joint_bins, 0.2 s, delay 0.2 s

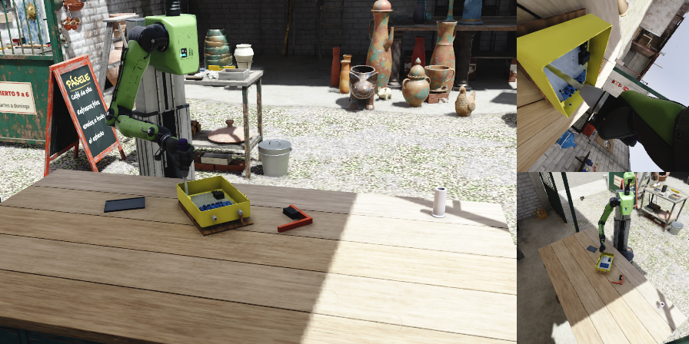R joints -3 30 95 -15 -61, 578 -393 947, 73 -67 -14, 65 74 -14, 0, tips 37 65 102, 20 35 72, 5 34 71, -9 30 67. Torso joints 773. Base. Camera 2009 -1397 1590, -67 64 -37, 70 71 -3

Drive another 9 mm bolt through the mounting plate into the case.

128 128 128 128 128 0 128 128 128 128 128 128 128 128 128 128 128 128 128 128 128 128
